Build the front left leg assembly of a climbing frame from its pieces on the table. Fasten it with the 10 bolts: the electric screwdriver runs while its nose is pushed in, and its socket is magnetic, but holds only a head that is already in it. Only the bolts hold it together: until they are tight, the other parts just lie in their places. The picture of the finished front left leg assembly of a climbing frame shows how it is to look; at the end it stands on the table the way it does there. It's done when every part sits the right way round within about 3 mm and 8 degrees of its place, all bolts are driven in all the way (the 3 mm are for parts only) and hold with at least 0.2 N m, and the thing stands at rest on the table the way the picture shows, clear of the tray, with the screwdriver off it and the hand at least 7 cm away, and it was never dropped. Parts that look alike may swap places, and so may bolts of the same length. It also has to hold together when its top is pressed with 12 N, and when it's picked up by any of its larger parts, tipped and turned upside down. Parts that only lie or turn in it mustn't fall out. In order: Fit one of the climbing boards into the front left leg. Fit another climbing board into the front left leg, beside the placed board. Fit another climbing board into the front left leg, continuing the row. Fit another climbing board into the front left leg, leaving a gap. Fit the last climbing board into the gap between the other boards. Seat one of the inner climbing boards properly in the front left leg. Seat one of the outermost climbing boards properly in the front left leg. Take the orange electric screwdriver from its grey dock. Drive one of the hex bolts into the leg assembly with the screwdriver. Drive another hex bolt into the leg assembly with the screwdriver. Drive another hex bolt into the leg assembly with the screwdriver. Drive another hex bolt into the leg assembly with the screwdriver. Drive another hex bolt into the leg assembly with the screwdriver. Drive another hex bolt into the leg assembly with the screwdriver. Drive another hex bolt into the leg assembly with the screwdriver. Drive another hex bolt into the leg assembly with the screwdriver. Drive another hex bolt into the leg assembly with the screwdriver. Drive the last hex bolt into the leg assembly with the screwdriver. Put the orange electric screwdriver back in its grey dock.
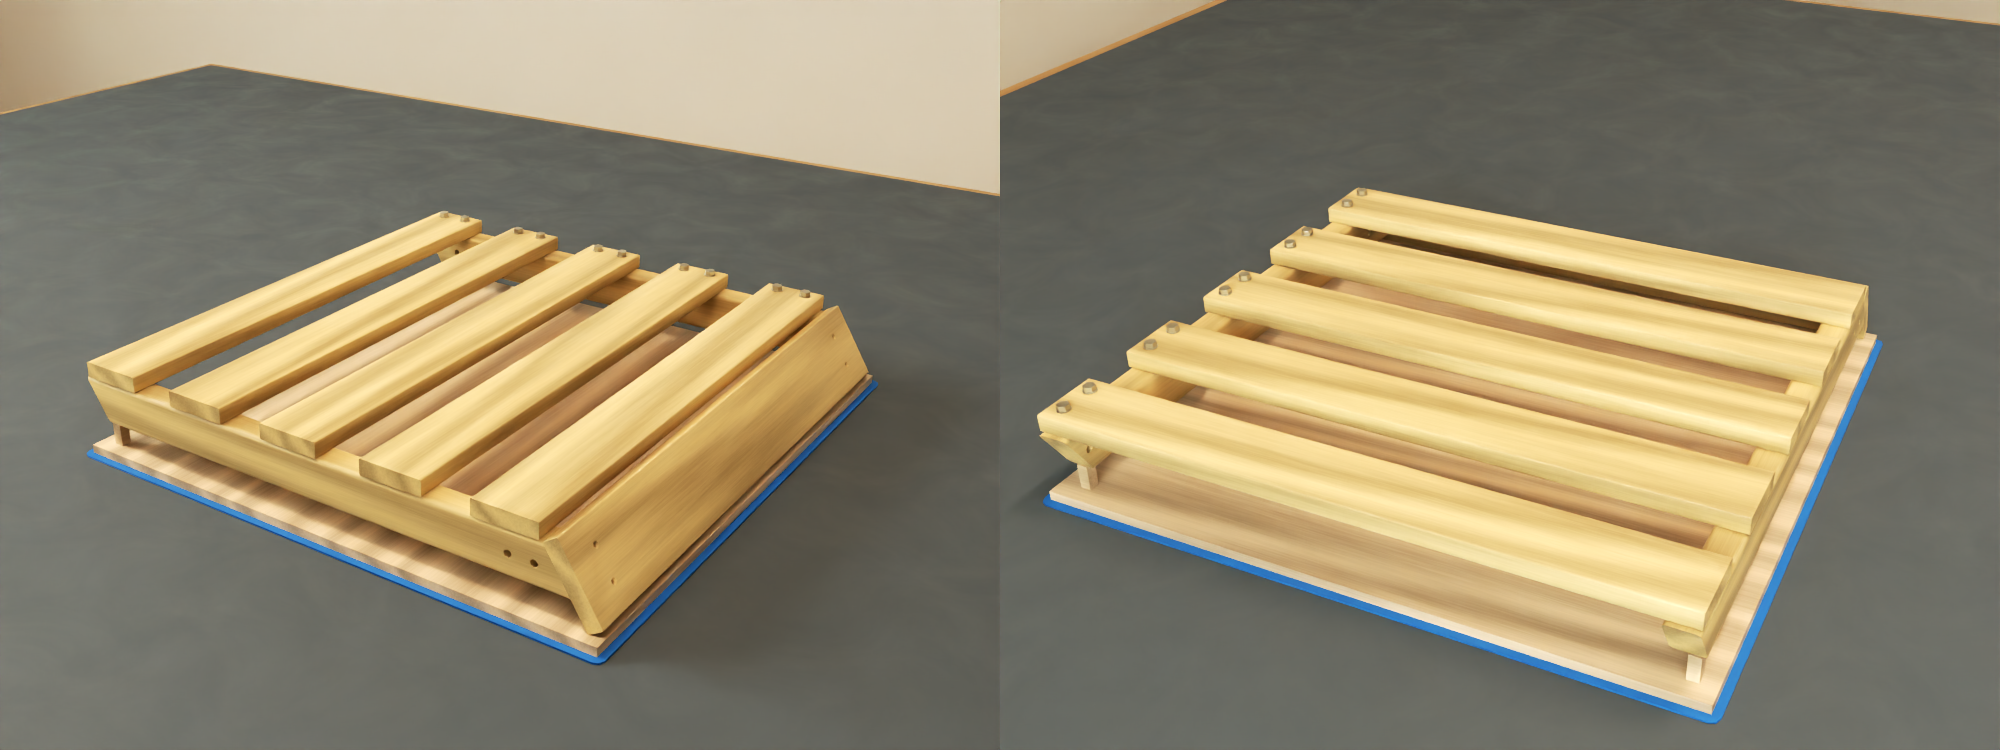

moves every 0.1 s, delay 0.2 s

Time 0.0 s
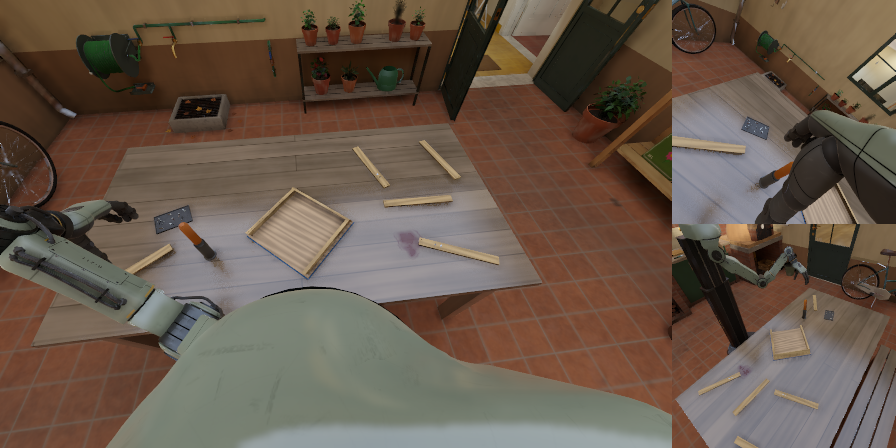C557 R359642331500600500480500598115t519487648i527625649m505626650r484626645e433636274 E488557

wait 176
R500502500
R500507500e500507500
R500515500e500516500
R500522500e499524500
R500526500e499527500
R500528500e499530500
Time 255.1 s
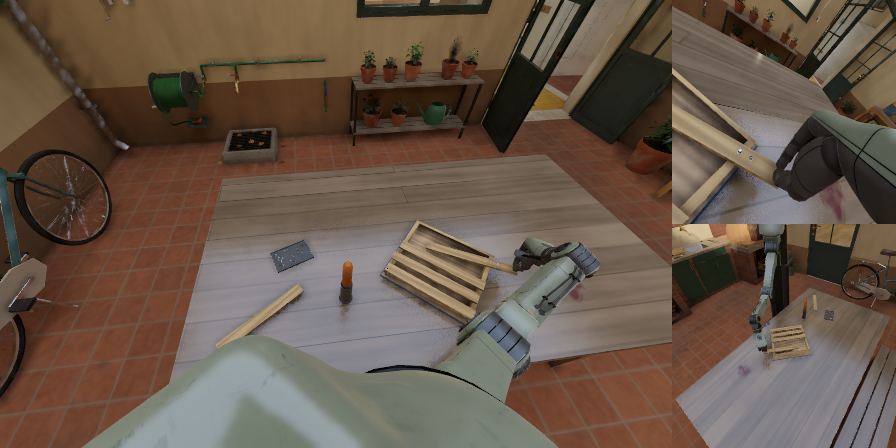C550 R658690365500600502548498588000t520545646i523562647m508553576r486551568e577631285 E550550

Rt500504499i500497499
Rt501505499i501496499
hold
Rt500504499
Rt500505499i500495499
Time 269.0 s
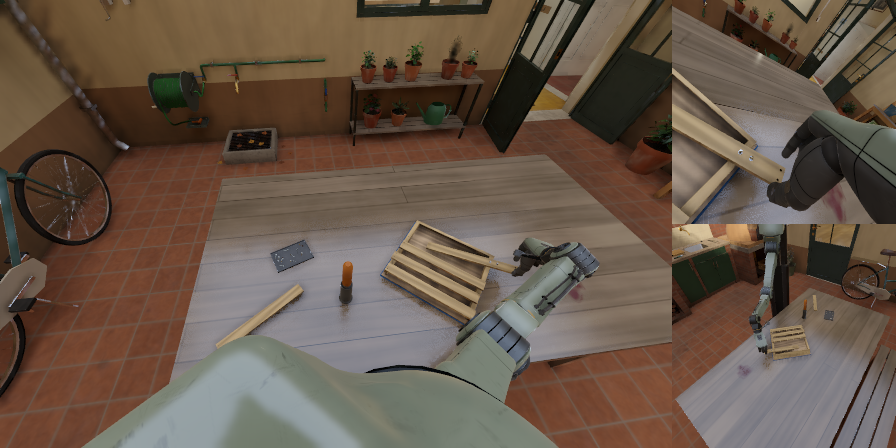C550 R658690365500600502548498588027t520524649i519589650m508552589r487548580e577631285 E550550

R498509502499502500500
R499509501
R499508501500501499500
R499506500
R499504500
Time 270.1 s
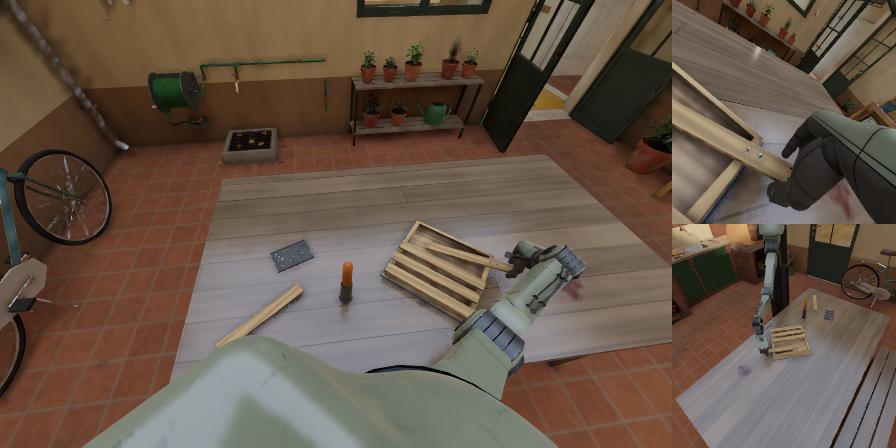C550 R657696366501600501550499586025t520525649i520587650m508552589r487548580e575632285 E550550

Rt500504500i501494500
Rt500504500i500494500
Rt500504500i500494500
Rt499505500i500494500
Rt500505500i500500499
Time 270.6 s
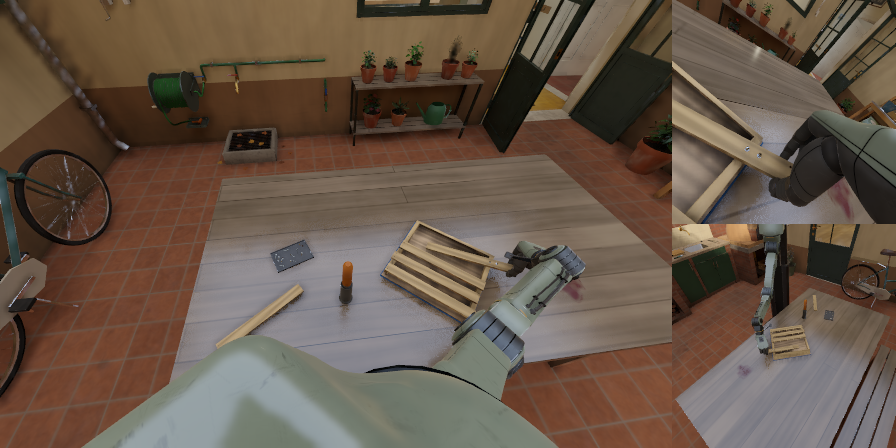C550 R657696366501600501550499586015t520531649i520579650m508553589r487548580e575632285 E550550

Rt500504499i501495499
Rt501507498i501491498m500500498r500500498
Rt501511497i502486497m500500496r500500496
Rt501512497
R500498500m500500496r500500496
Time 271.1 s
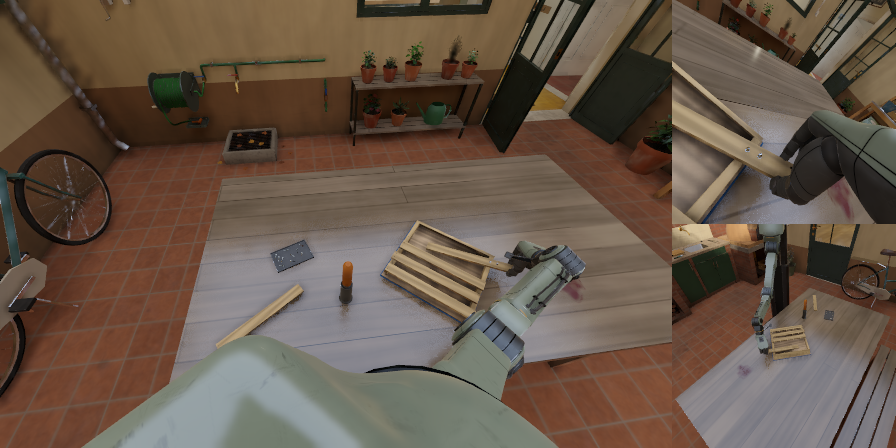C550 R657696366501600501550499586012t519533649i521576650m508553588r487548578e575632285 E550550

R501495499m500500496r500500497
R503489497500501501500m500500496r500500497
R505481494m500500496r500501497
R506471492501501501500m500500496r500501497
R505465491501502502500r500501497
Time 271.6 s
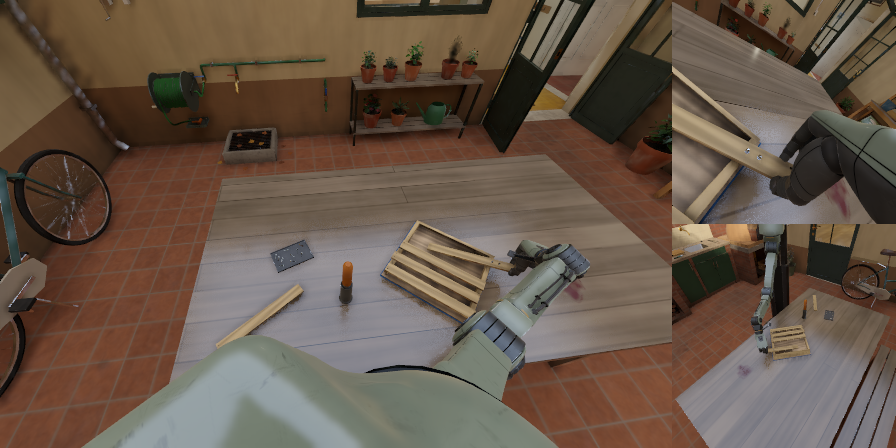C550 R657693365500600501551499586012t519533649i521576650m508553582r487548573e575632285 E550550

R504461491501502502500m500500497r500501497
R503460491501502502500m500501497
R500459492501502503500r500501498
R497458495501502503500r500502499
R494459497501502503500m500500499
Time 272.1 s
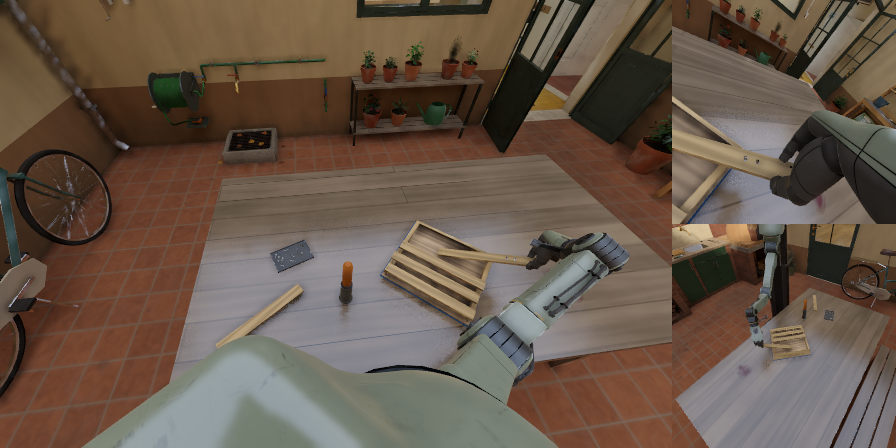C550 R659670360497600504555498584012t519533649i521576650m508554576r486550568e578632282 E550550

R491460498501503503500
R487462502501503503500
R483465508501502503500i500498500
R506515499499499499500t500501500
Rt500501500i500498500
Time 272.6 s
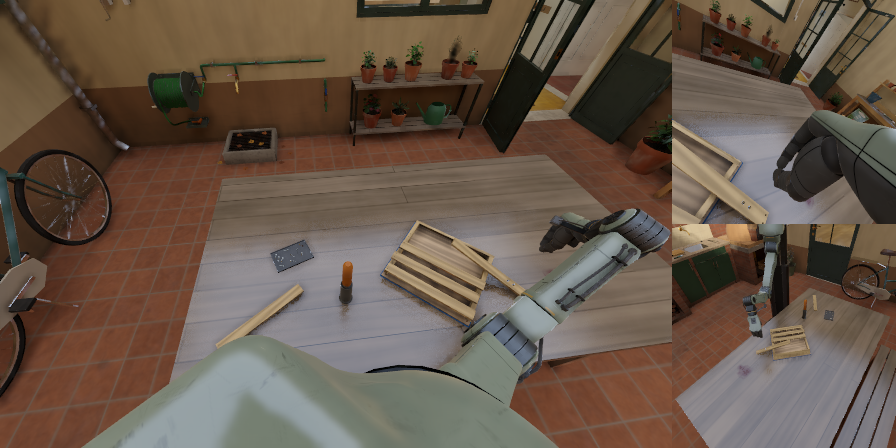C550 R654649360493600507559498581000t520545646i523564647m508554576r486552568e578629284 E550550

Rt500502500i500498500
Rt500503500
Ri500498500
R498499500t500503500i500497499
Rt500503499i501496499
